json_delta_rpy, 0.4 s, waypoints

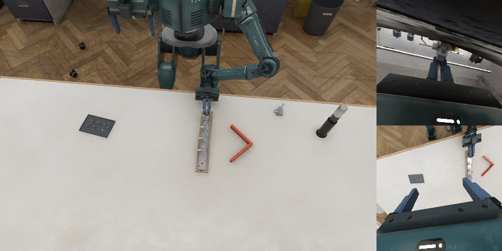R 402 -110 482, -1 0 -100, 0 100 0, 110. L 414 141 66, 100 7 -2, -7 100 -5, 8. Base. Camera 1078 169 1035, -51 -9 -86, -12 99 -3

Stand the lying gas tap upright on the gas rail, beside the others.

{"right": {"position": {"x": -0.3, "y": 0.3, "z": 0.6}}, "left": {"position": {"x": 0.4, "y": 0.2, "z": -4.4}, "rotation": {"roll": 0.0, "pitch": -0.1, "yaw": -0.1}, "grip": 0.00}}
